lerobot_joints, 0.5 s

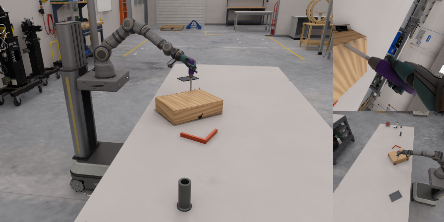R joints -13 43 -35 84 -19 -8 -34, 685 -193 225, 42 -80 -43, 87 49 -6, 0, tips 56 80 66, 18 28 71, 4 22 57. Torso joints 510. Base. Camera 784 -1667 607, -16 90 -40, 99 17 -1
{"j1.pos": -12.5, "j2.pos": 42.6, "j3.pos": -35.4, "j4.pos": 84.0, "j5.pos": -18.9, "j6.pos": -8.1, "j7.pos": -34.2, "grip.pos": 0, "thumb_x.pos": 55.6, "thumb_y.pos": 80.4, "thumb_z.pos": 65.9, "index_x.pos": 17.6, "index_y.pos": 28.1, "index_z.pos": 71.2, "middle_x.pos": 3.6, "middle_y.pos": 22.3, "middle_z.pos": 57.2, "t1.pos": 509.8, "forward.pos": 0.0, "left.pos": 0.0, "turn_left.pos": 0.0}

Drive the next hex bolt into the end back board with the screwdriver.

{"j1.pos": -11.4, "j2.pos": 42.2, "j3.pos": -33.0, "j4.pos": 80.4, "j5.pos": -20.1, "j6.pos": -4.1, "j7.pos": -34.1, "grip.pos": 0, "thumb_x.pos": 54.4, "thumb_y.pos": 79.9, "thumb_z.pos": 66.6, "index_x.pos": 18.1, "index_y.pos": 27.8, "index_z.pos": 63.2, "middle_x.pos": 4.3, "middle_y.pos": 26.5, "middle_z.pos": 49.6, "t1.pos": 510.2, "forward.pos": 0.0, "left.pos": 0.2, "turn_left.pos": 0.0}
